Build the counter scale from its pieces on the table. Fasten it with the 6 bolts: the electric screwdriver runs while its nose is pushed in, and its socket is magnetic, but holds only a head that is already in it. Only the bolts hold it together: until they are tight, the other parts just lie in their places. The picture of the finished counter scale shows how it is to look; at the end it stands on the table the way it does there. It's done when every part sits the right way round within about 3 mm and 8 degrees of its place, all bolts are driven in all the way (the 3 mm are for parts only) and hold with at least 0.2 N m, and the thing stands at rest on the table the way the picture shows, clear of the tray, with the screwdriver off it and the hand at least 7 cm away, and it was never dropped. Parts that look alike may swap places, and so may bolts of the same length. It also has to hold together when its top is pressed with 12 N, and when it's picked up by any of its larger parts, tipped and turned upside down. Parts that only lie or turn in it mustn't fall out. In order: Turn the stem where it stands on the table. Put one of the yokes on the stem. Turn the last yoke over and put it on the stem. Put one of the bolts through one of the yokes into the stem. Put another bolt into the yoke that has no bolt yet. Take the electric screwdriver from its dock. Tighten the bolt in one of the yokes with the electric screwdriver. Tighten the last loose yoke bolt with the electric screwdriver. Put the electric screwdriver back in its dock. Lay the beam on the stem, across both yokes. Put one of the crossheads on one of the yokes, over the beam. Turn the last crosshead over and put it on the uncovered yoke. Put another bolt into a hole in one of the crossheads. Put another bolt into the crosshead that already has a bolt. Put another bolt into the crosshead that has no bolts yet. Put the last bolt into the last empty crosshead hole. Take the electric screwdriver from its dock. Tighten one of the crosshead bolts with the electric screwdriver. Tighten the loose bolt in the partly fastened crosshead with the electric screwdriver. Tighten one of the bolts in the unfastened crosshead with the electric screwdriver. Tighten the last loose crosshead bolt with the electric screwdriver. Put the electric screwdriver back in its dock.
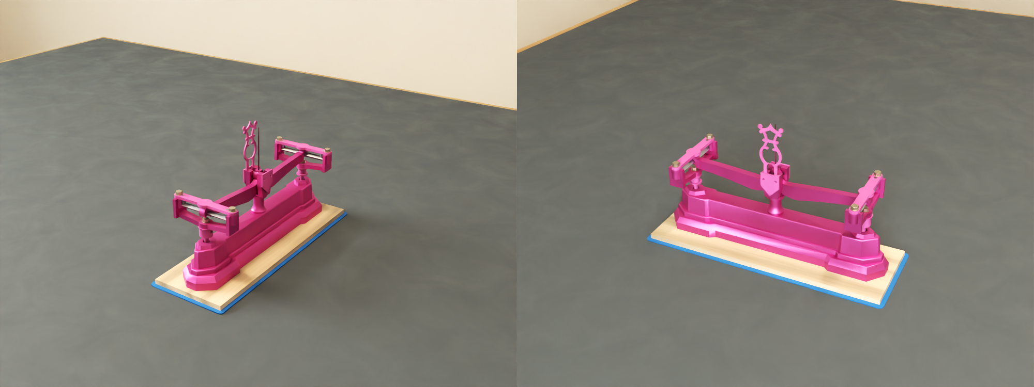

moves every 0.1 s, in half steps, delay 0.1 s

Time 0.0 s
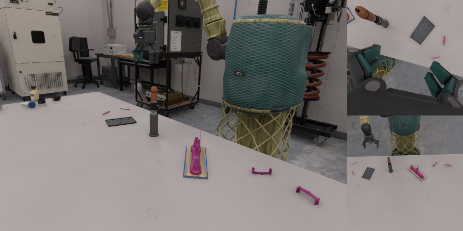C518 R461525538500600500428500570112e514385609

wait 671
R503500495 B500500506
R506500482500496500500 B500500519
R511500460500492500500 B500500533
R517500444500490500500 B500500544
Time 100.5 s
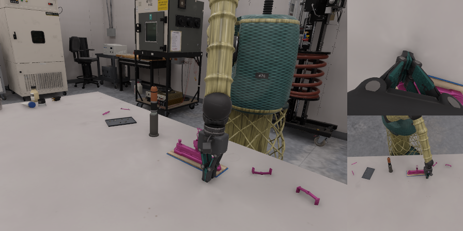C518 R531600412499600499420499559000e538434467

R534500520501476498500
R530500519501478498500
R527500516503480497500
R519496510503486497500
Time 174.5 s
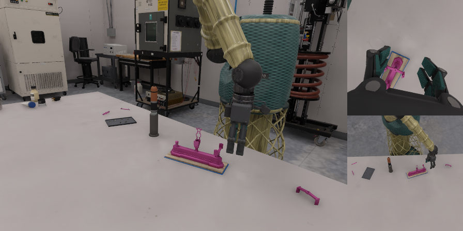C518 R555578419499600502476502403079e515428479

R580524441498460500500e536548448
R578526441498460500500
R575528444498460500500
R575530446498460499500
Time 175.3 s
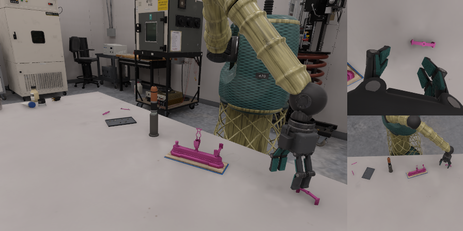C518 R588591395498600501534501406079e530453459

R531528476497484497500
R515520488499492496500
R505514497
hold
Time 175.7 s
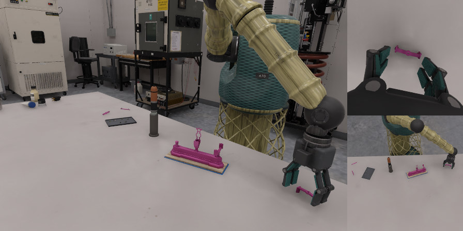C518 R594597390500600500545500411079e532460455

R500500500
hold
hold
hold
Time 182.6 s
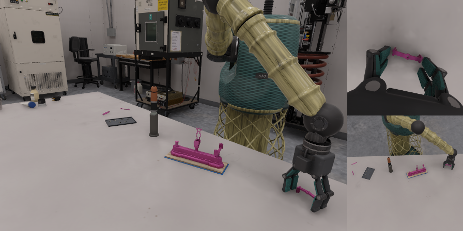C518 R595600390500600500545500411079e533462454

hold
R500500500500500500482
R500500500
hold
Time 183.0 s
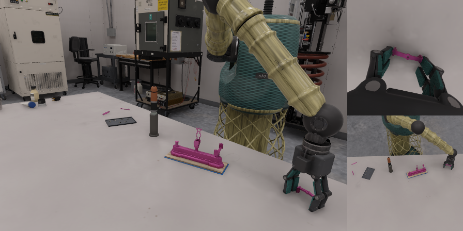C518 R595600390500600500545500411067e533462454

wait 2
R500500500500500500494
hold
R500498500
R500496500
R502490500
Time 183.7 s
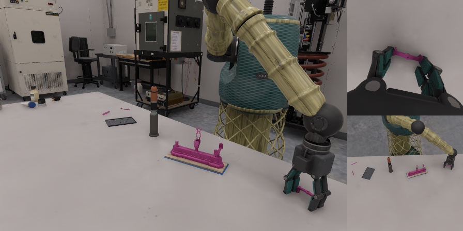C518 R595600390500600500545500411066e533461454

R502488501
R500488502
R500490500
R500494500
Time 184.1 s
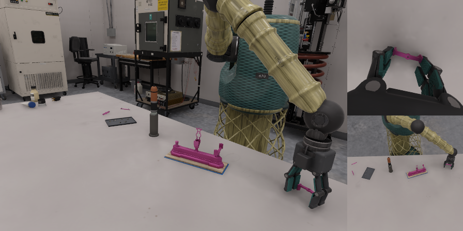C518 R595597390500600500545500411066e532460455

hold
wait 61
R498498500499500502500
R491494498498500507500
R481490497493500514500e526476504
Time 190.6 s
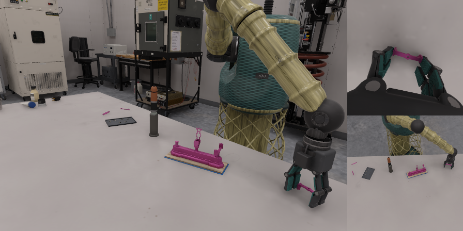C518 R594597390499600500545500411066e534458455

R462484495488500528500
R445478493483498539500
R436472491477498549500
R429472489473498556500e640448522
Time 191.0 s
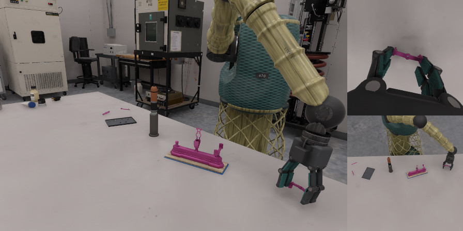C518 R585593389477597489546501411066e551447459

R427478490472498559500e615480512
R431486489469496557500e578510499
R433492488469496557500e550534485
R435498488469498555500e529554476
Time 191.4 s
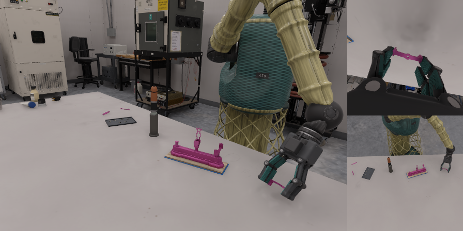C518 R569589386441574469547501412066e568447459

R437508487470500553500e516572467
R437518487473502548500e505584464
R445522487479502538500e490582468
R458522490486504526500e479570474
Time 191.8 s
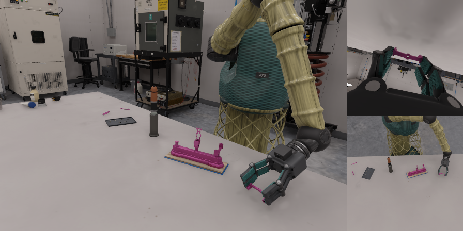C518 R555592383419541457547500412066e569463452

R474514494493504514500e477546483
R489510497498502507500e477526489
R498506500e474516494
Re477510498
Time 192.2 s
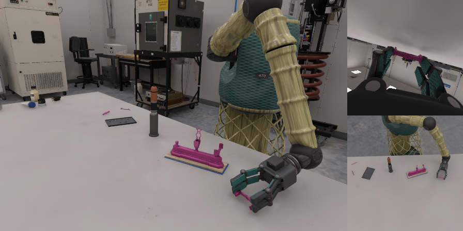C518 R550594382415531458545500410066e563470449

R498500500
hold
hold
hold
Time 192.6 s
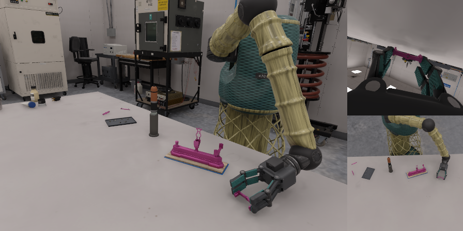C518 R550594382415531458545500411066e562471449

hold
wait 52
R500500500
R500504502
R500506502
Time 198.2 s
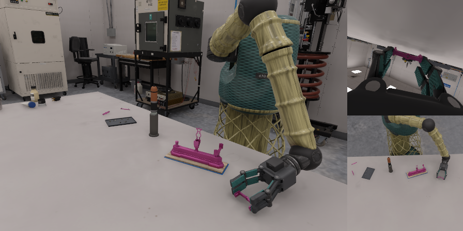C518 R550595382415531458545500411066e562471449

R500506502
R500506502
hold
hold
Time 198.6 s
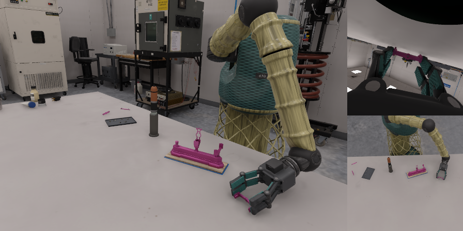C518 R550596382415531458545500411066e562472449

R500500500
R500500500500500500517
hold
hold
hold
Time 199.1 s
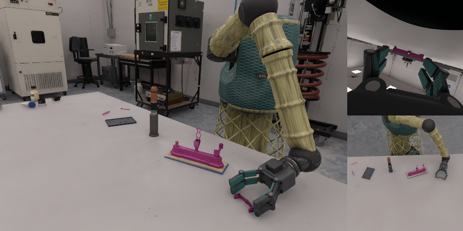C518 R550596382415531458545500411083e562472449

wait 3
R502498501
R504494501
R507488504e490492501
R510480506e480490501
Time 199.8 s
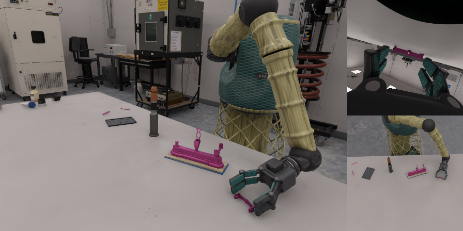C518 R551595382415531457545500411083e561471449

R510478506e478488503
R512478505e478490503
R509478504
R507484502
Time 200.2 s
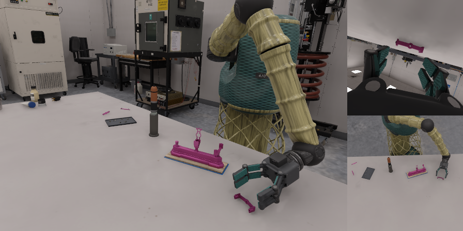C518 R553591383415531457545500411083e557468450

hold
hold
hold
hold
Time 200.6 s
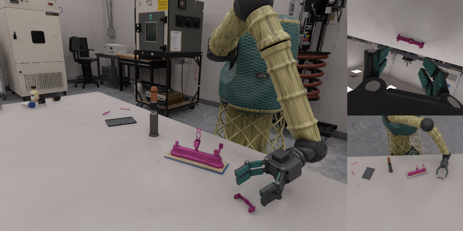C518 R554589384415531458545500411083e558468450

R500498502
hold
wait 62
R500498500
R498496500497494497500e484490504
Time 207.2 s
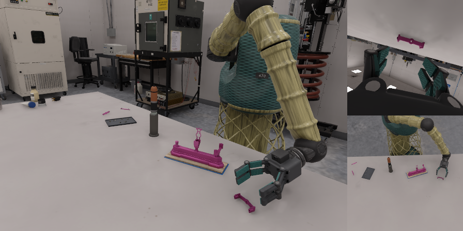C518 R554589384415531458545500411083e558467450

R494492501496488491500
R491486504493480481500
R491484504491474473500
R492486502491468463500e408442529
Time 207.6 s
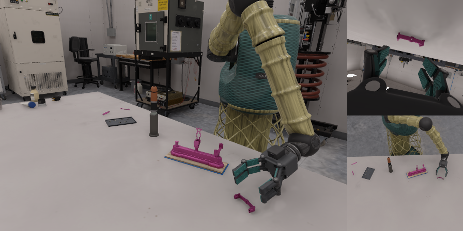C518 R552587384424537447554491417083e549459453

R494490500491466455500
R494496500495466450500e365460545
R499500502501468446500
R500498502505468445500
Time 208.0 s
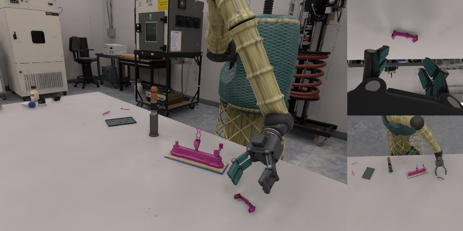C518 R551586384455555430566467432083e522450462

R502498500509470446496
R502500500515472447500
R500500500522474449500
R500500502528476454500
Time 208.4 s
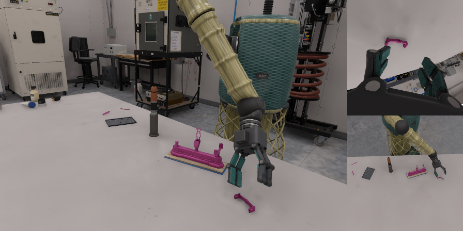C518 R552586385495572430561447441079e494451474

R502500501532480457500e476478527
R504500501532486465500
R503500497530490474500
R501498498528492479500e638436467
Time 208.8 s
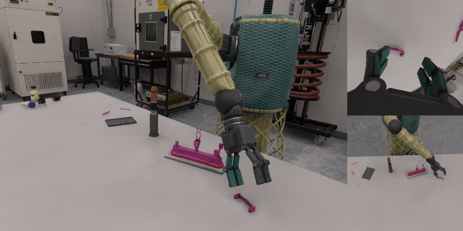C518 R552586385526583450553444436079e501442475

R501496498529494482500e640454465
R498500499533496485500
R497504497536498487500e628498461
R499504496538500488500
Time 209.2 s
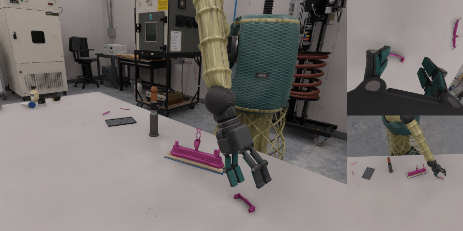C518 R552586385539587471549454426079e529436468

R495506497549500490500
R494512493556502492500e586566447
R497522488553502497500
R495528487545502499500
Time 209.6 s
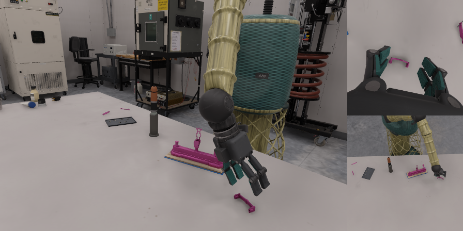C518 R551588384545589504545481413079e547449458

R497530488533502500500
R500528494518500499500
R503520497
R502510500
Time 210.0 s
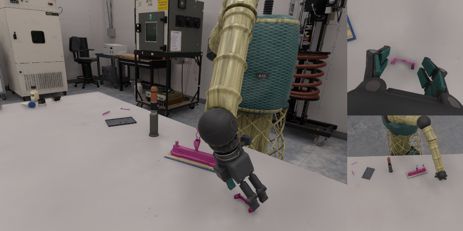C518 R550594382545586522545500411079e550461453

R502504501500500502500
hold
R500500500500500500500
R498500500
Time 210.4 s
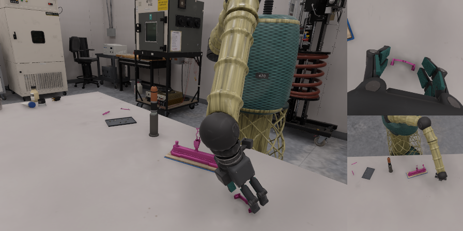C518 R551595382544587523545501411079e551461452

hold
hold
hold
hold
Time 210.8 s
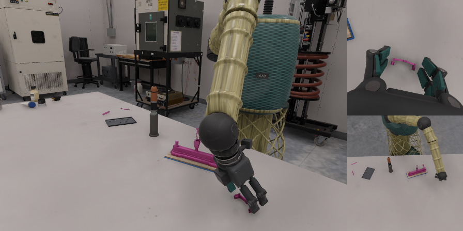C518 R551595382545587523545500411079e550461452

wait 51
R502500500
R502502501
R504504501
R506506500
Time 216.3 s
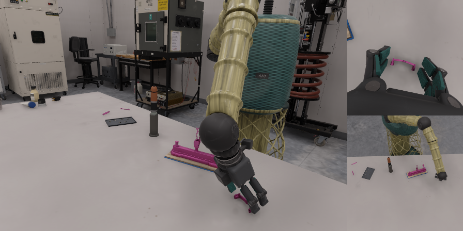C518 R551595382545587523545500411079e551462452

R507508502
R505510503
R505508503
hold
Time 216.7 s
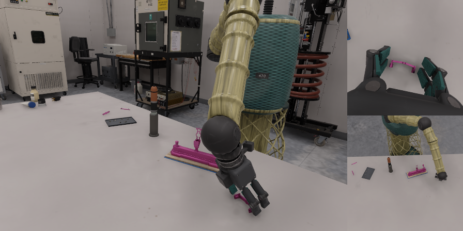C518 R552597383545587523545500411079e551463452

hold
R500500500
R500500500500500500482
hold
hold
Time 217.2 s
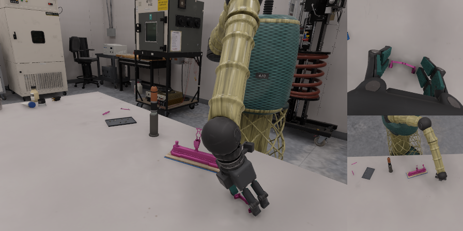C518 R552597383545587523545500411066e551463452

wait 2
R500500500500500500493
R500500500500500500504
R500498502
R500496502
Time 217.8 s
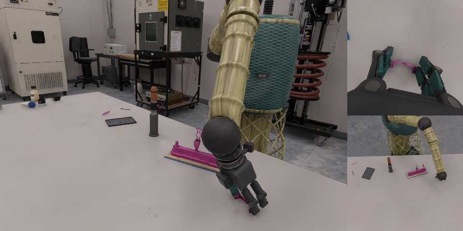C518 R552597383545586523545500411066e551463452

R500490500e491490504
R500484500
R500478500
R500478502
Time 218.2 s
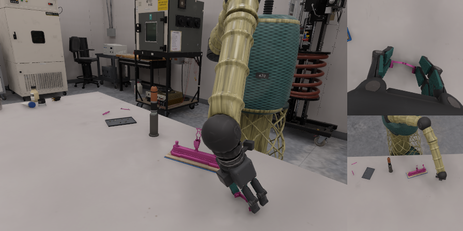C518 R552595383545587523545500411066e550460453

R500484500
R502492500
R502496500
R500498500
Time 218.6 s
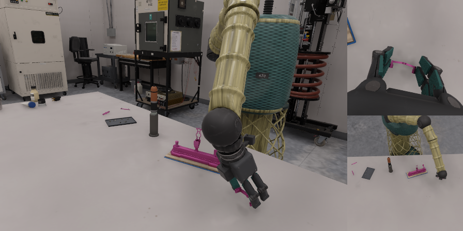C518 R552592383545587523545500411066e551458453

hold
hold
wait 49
R500498500
R496492501497498497500
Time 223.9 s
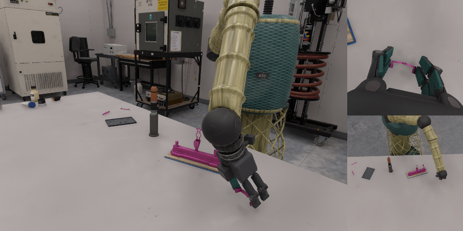C518 R552592383545587523545500411066e551458453

R490482502493496496500
R478468510486490493500
R463454518477482491500
R448448530468474489500
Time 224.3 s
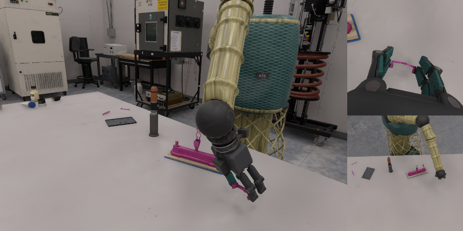C518 R547585385548586517552488415066e544451457

R439448538460466489500e445428545
R435454545457462492500
R436464549456460497500
R437472553456460497500e425448556
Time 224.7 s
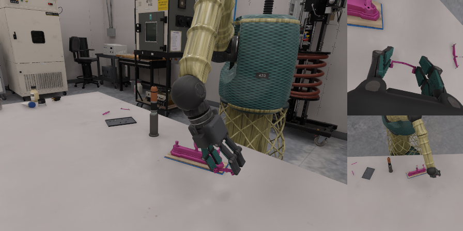C518 R534576394550587502571460441066e529435469

R435478552454460499500
R439482551455460501500
R443482552455460501500e408470567
R443484554453460502500e405478572
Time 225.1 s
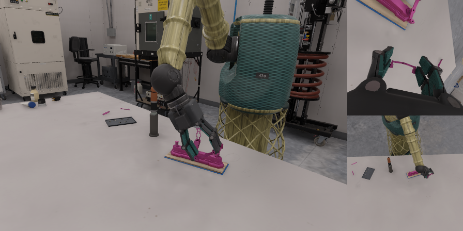C518 R520571406552584487582446482066e509427483

R445486553453460502500e394488578
R448490556453460502500e406494575
R449492558453462502500e424496567
R451496558453462504500e433502560
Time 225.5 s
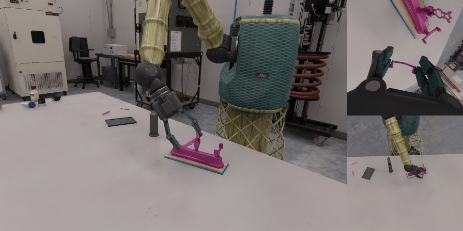C518 R508569418557577473582449527066e488424500

R453500559452462504500e427510564
R460504562452462504500e424518567
R465510567452462504500e412532576
R477518572453462502500e415540573
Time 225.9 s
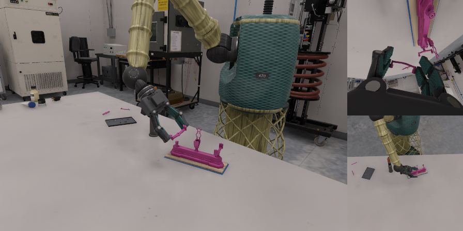C518 R498570432564567463570469565066e470429515

R488524573452464500500e414552575
R499536570456468499500
R508544564464472497500
R510544549475480498500
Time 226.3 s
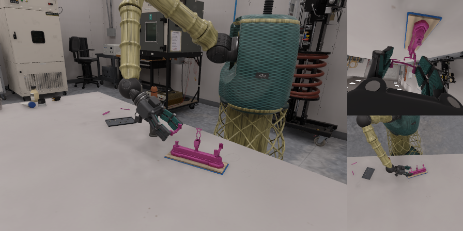C518 R497578447574554460550494586066e451443531

R510538531485488498500
R507526513494494500500
R503516503498498500500
R500506500
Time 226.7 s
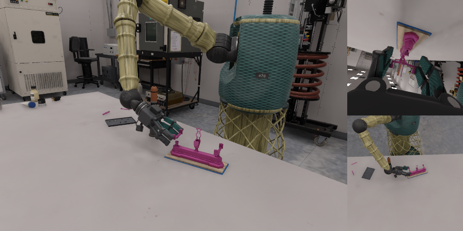C518 R498584451577550461545500589066e446451534

R500502502
hold
hold
hold
hold
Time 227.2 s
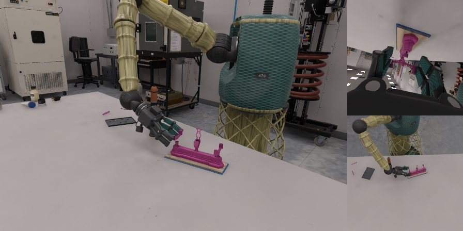C518 R498585452577550461545500589066e445451534

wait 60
R502500500
R502502500
R502506500
R500510500
R500510500
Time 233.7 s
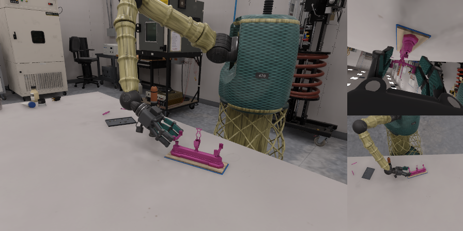C518 R498586452577550461545500589066e445453533

R501508498499502502500
R501506498
R502504500
R500502500
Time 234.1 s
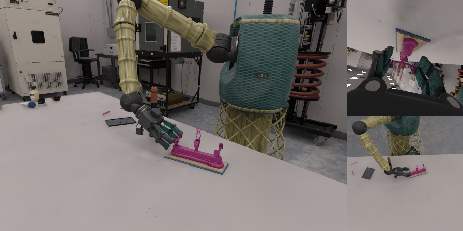C518 R498588451576550460546501589066e444454533

hold
hold
hold
hold
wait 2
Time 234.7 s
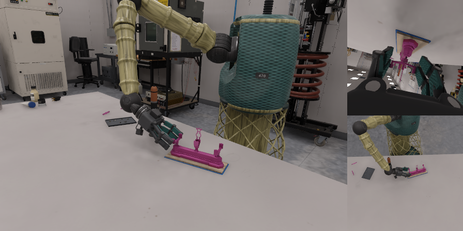C518 R498588451576551460546501589066e444454533

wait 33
R502498501
hold
R502500501
R502500501
hold
